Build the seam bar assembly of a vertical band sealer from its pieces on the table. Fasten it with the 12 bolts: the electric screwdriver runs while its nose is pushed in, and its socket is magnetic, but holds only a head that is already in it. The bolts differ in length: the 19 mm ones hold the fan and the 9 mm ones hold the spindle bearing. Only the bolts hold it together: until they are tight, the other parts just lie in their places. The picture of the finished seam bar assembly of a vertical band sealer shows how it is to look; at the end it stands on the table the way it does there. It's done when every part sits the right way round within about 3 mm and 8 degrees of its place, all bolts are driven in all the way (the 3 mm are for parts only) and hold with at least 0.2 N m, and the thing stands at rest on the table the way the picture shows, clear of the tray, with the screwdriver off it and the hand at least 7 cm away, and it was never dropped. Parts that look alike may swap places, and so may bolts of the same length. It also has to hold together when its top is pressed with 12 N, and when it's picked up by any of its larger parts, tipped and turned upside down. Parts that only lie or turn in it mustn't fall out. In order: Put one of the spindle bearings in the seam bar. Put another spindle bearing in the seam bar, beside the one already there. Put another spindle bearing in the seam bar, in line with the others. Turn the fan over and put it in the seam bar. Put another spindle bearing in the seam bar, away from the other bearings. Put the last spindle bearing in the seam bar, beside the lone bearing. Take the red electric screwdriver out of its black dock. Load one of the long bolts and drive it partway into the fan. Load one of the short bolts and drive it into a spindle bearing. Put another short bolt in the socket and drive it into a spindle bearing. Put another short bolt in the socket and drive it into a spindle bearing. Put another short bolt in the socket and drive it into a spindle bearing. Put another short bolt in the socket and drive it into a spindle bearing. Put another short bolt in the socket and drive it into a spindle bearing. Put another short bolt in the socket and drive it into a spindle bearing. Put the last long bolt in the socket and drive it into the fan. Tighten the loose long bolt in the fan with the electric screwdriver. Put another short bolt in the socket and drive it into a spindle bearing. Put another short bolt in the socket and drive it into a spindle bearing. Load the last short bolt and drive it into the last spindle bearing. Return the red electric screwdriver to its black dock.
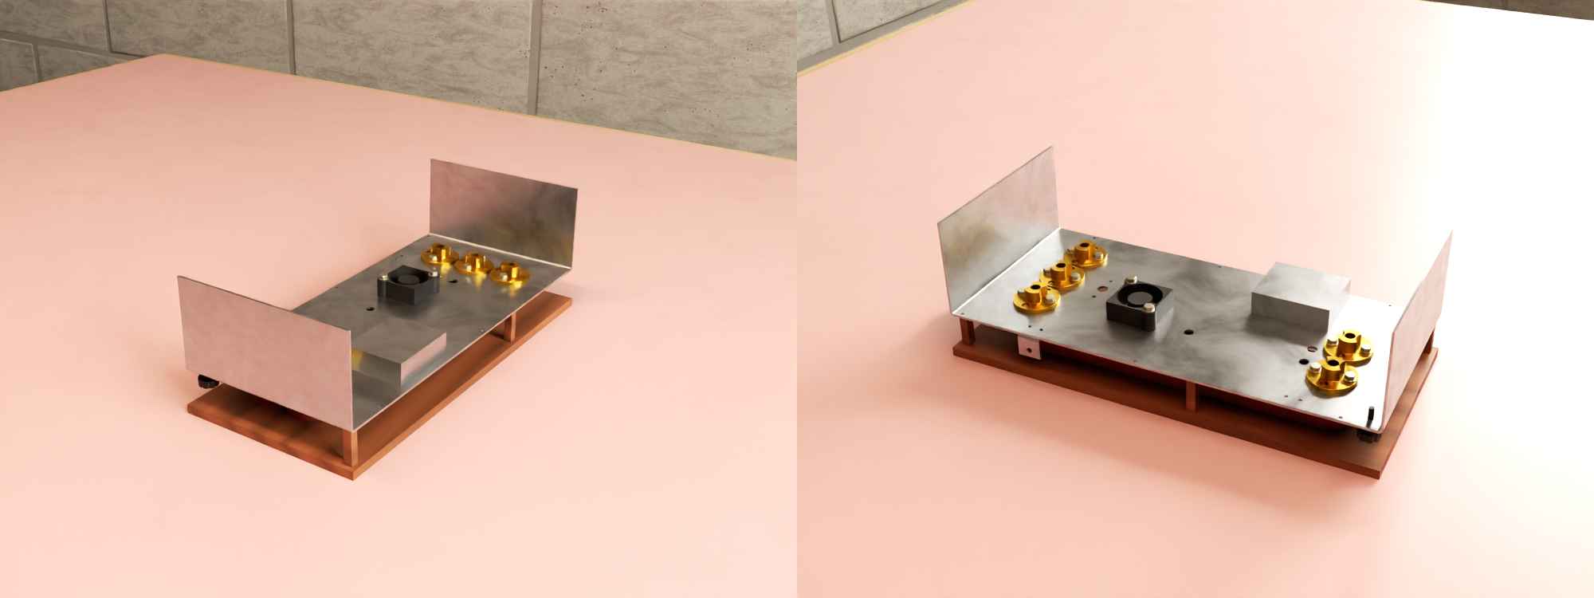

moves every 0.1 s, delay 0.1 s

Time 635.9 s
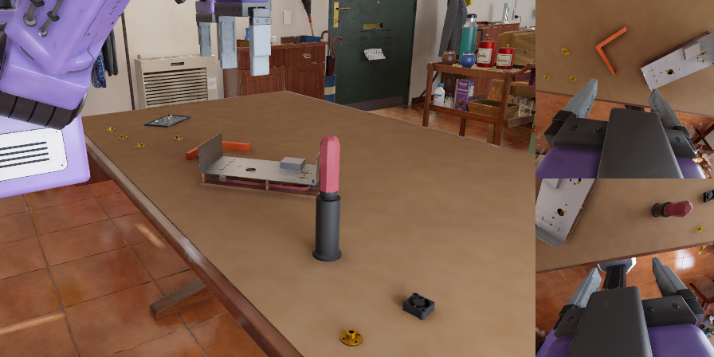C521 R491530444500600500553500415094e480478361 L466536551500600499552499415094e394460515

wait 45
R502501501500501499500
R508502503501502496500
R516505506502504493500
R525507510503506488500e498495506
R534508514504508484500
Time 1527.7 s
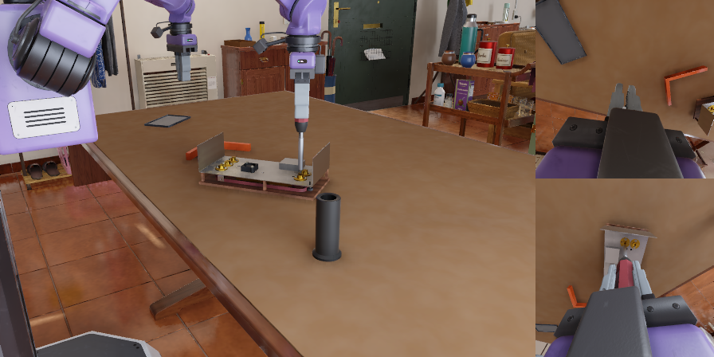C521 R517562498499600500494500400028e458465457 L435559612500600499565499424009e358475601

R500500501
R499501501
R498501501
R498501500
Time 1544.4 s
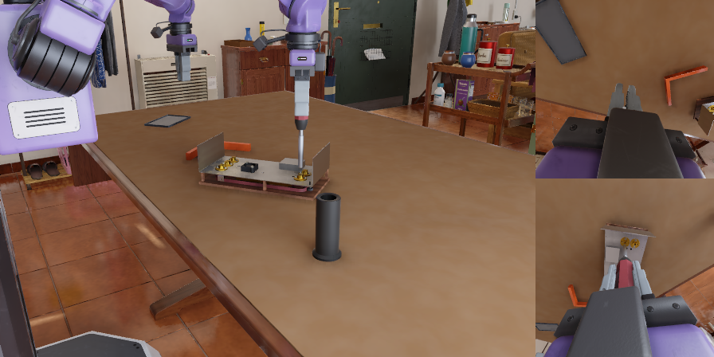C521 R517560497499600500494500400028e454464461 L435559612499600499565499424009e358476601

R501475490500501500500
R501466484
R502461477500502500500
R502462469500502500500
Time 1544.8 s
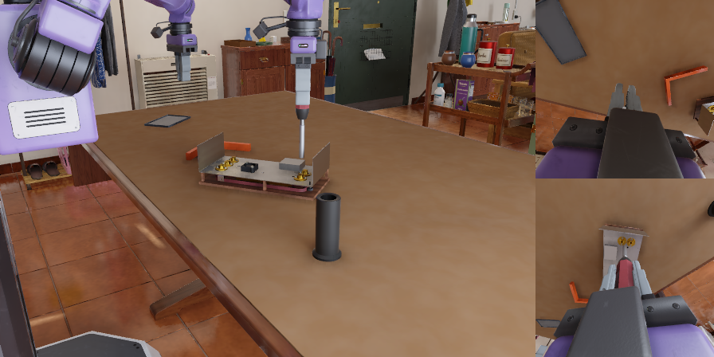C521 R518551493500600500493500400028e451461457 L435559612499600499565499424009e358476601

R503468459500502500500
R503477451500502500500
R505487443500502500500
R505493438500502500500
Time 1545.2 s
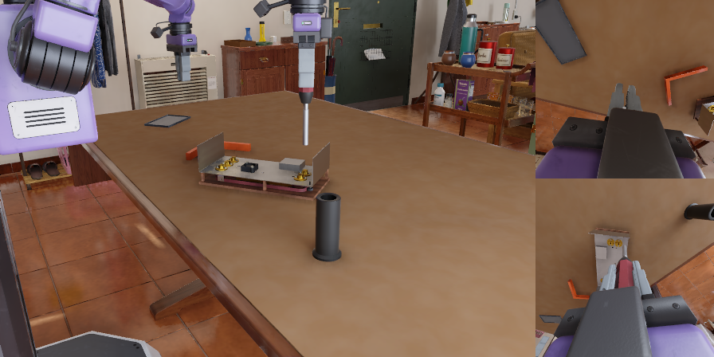C521 R519542478500600501491501400028e447457448 L435559612499600499565499424009e358476601

R505496435500502500500
R505496435499502500500
R504496436499502500500
R504494437499502500500
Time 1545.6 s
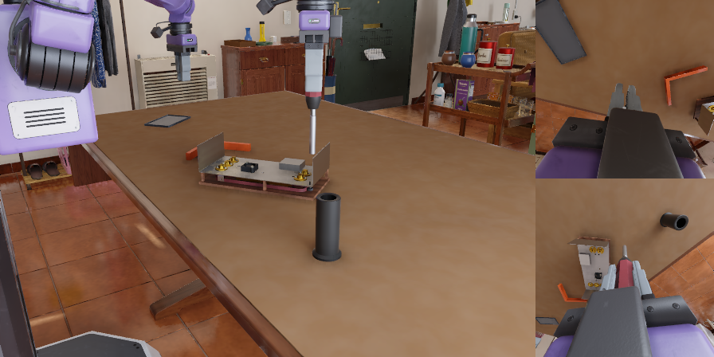C521 R521541457500600501489501401028e445455437 L435559612499600499565499424009e358476601

R504493437
R504493436500502500500e496499484
R505493438e497500491
R504494443500502500500
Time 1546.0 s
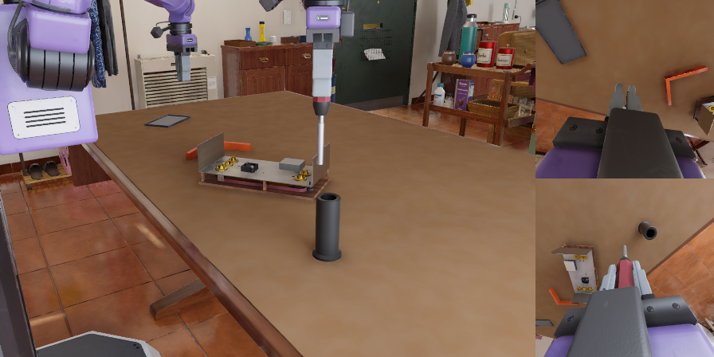C521 R522539437500600501487501401028e444455430 L435559611500600499565499424009e358475601

R503495453e501501495
R502497463499501500500
R502501475499501500500e503501502
R501503486
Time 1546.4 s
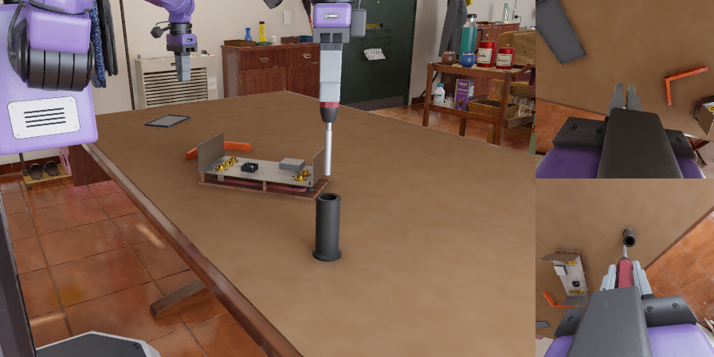C521 R523539423499600501485501401028e444455429 L435559611500600499565499424009e358475601

R501504494e504500509
R500503498
hold
hold
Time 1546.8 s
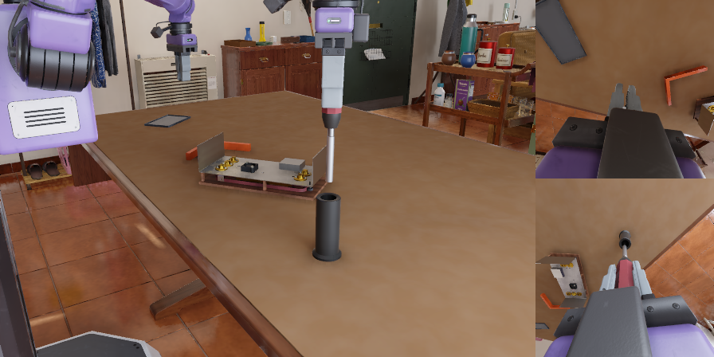C521 R524540422500600501485501401028e445456431 L435559612499600499565499424009e358475601

hold
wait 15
R500500500
R500502500e502500507
R499506500
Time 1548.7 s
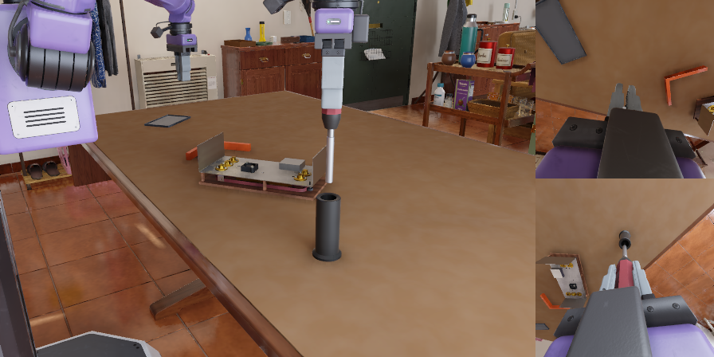C521 R524540422500600501485501401028e446456431 L435559612499600499565499424009e358475601

R499509500e504501512
R499512500
R499514500e506503512
R500515500
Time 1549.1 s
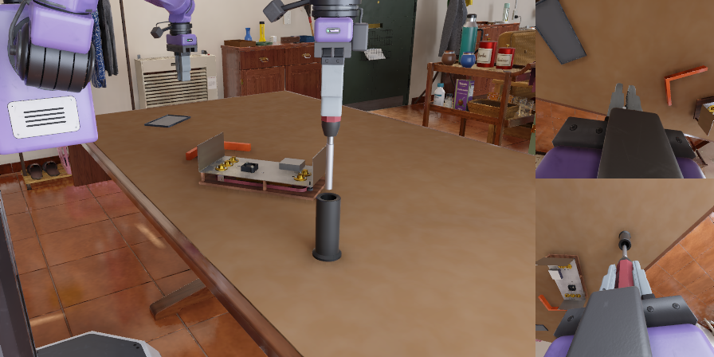C521 R523544422500600501485501401028e447456434 L435559612499600499565499424009e358475601

R500515500e508503512
R500517500
R499521500
R499526500
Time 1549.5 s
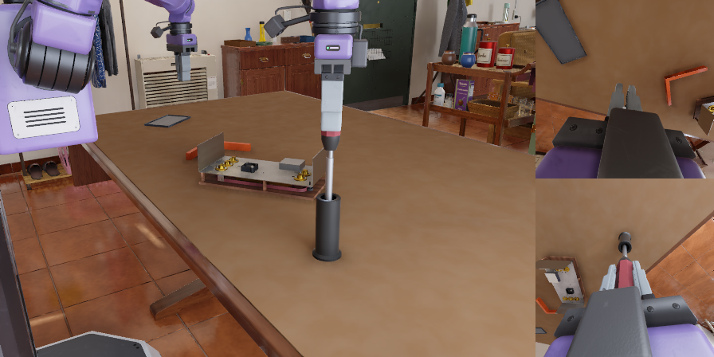C521 R524550422499600501485501401028e450457437 L435559612500600499565499424009e358475601

R499530500
R500532500
R499532500
R500530500
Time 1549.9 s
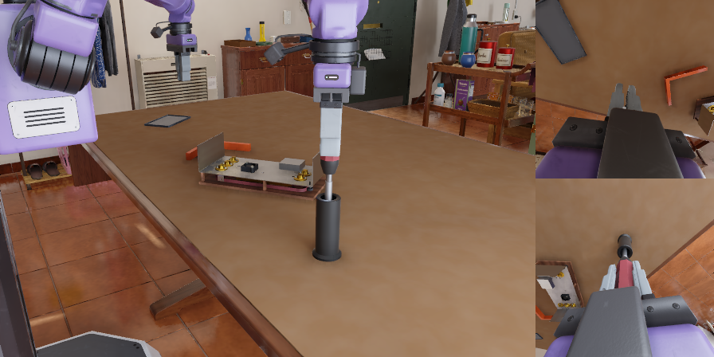C521 R524561422499600501485501401028e455460437 L435559612499600499565499424009e358475601

R500526500
R500521500
R499515500
R499509500
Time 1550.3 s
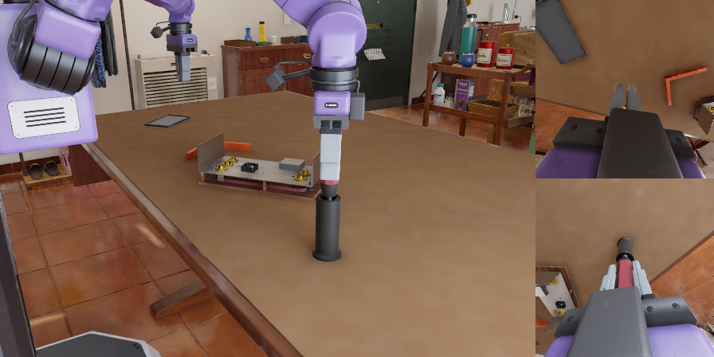C521 R524569421499600501485501401028e459462436 L435559612499600499565499424009e358475601

R499505500
hold
hold
hold
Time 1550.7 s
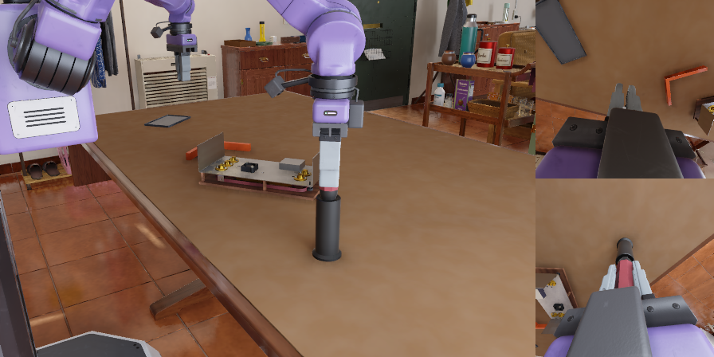C521 R523570421500600501485501401028e459463436 L435559612499600499565499424009e358475601

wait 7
R500500500
R500502500
R500503500
R500504500
R500499500
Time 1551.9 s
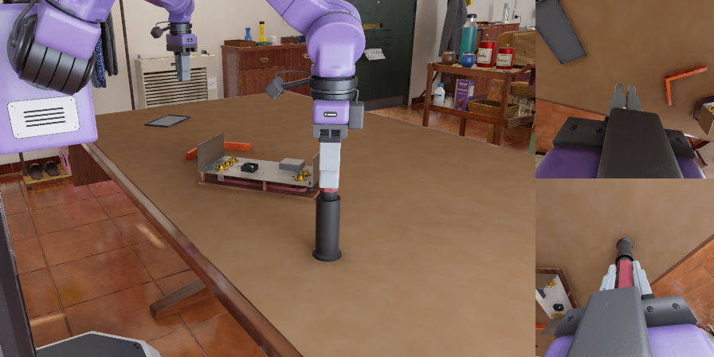C521 R523570421500600500485500401028e460463436 L435559612500600499565499424009e358475601

hold
hold
hold
hold
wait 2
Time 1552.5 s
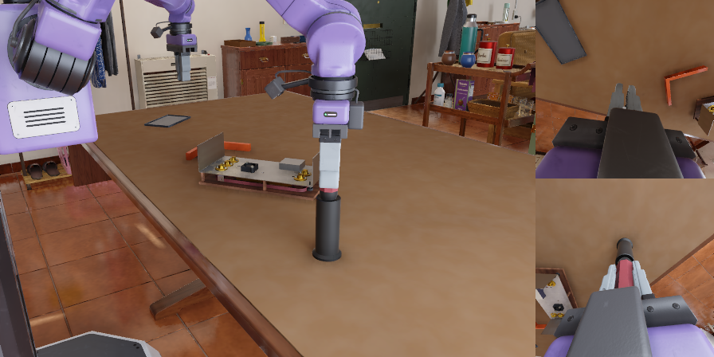C521 R523570421499600501485501401028e459463436 L435559612500600499565499424009e358475601

hold
hold
hold
hold
R500500500500500500524
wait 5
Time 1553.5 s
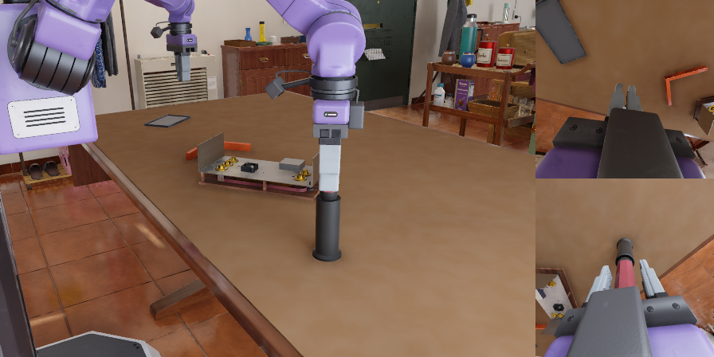C521 R523570421499600501485501401052e460463436 L435559612500600499565499424009e358475601

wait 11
R500498500
R500494500
R500488500
R499481501
R499473501
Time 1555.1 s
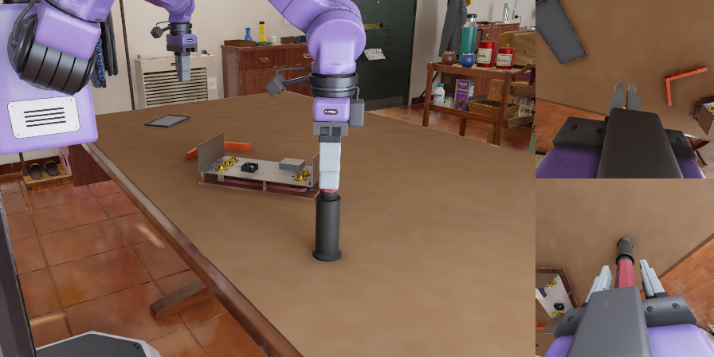C521 R524568421499600501485501401052e458462436 L435559612499600499565499424009e358475601

R499467500
R500463500
R500463499
R500466499
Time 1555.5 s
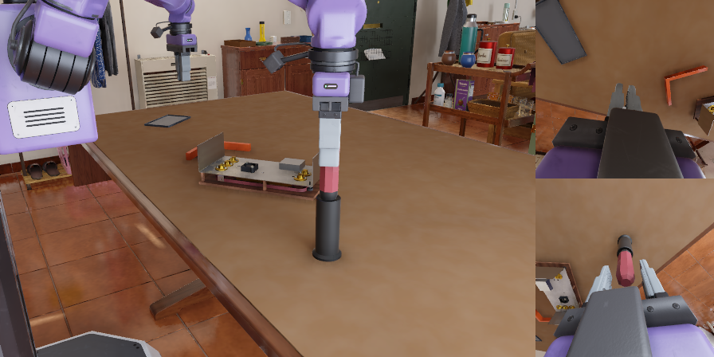C521 R523558422500600501485501401052e452459437 L435559612499600499565499424009e358475601

R500470500
R499475500500500500500e491496509
R500479500
R500484500e497499514
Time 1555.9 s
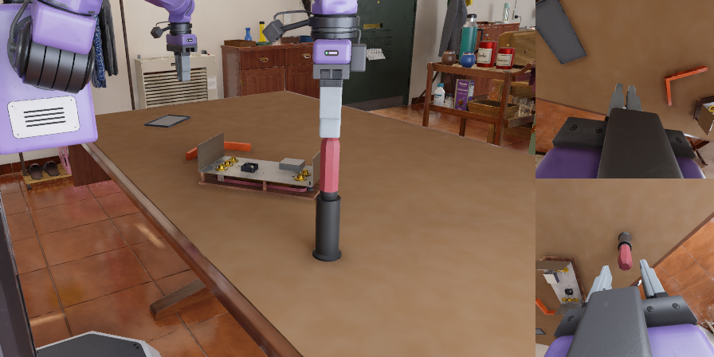C521 R523548421500600501485501401052e449457439 L435559612499600499565499424009e358475601

R501489501
R501493500
Re501500506
hold
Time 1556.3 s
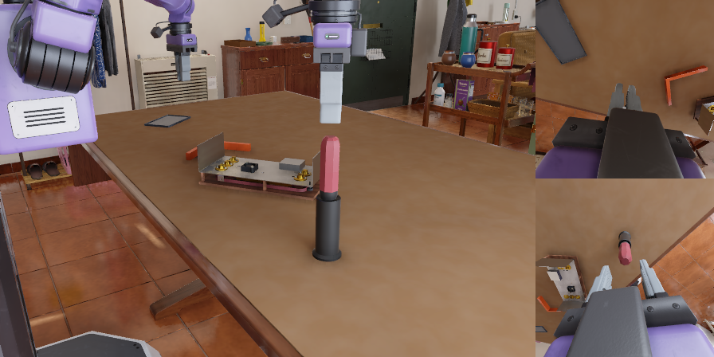C521 R524544422500600501485501401052e448457441 L435559612500600499565499424009e358475601

hold
hold
hold
hold
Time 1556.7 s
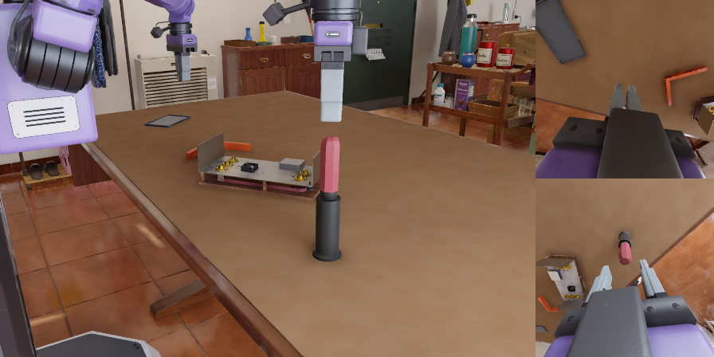C521 R524544421500600501485501401052e449457442 L435559612500600499565499424009e358475601

hold
hold
hold
hold
